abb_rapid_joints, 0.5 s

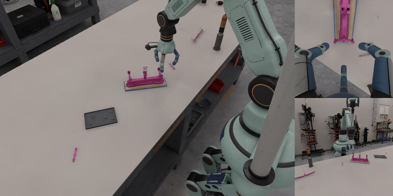R joints 14 28 103 4 40 54, 466 -121 124, 1 0 -100, 33 -94 0, 84, tips 0 -50 146, 43 25 146, -43 25 146. Torso joints 253. Base. Camera -19 662 836, 42 -55 -73, -80 -60 -1
MoveAbsJ [14.1,28.2,102.7,3.5,39.6,54.0], vmax, fine, tool0;
g_MoveTo 84.0;
Set_thumb [0.0,-50.2,146.5];
Set_index [43.5,25.2,146.4];
Set_middle [-43.0,24.5,146.0];
Set_torso [253.0];
Set_base [0.0,0.0,0.0];

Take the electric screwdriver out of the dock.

MoveAbsJ [18.5,26.6,99.2,4.4,47.1,50.7], vmax, fine, tool0;
g_MoveTo 47.9;
Set_thumb [0.0,-33.0,144.0];
Set_index [23.2,13.2,142.9];
Set_middle [-22.6,13.1,142.6];
Set_base [0.0,-0.2,0.0];
